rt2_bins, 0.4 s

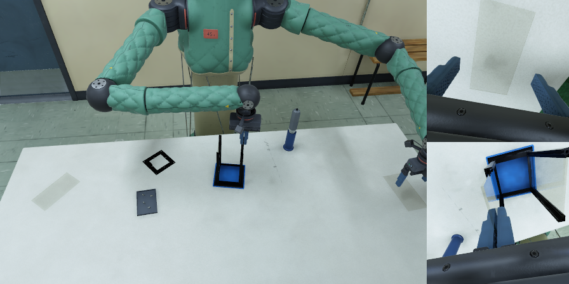R 660 44 207, 1 0 -100, -19 -98 0, 2. L 806 698 71, 0 0 -100, -13 99 0, 105. Base. Camera 1534 -140 1114, -69 5 -72, 8 100 -1

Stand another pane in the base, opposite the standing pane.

0 129 128 91 126 127 126 255 128 128 128 128 128 128 11 128 128 128
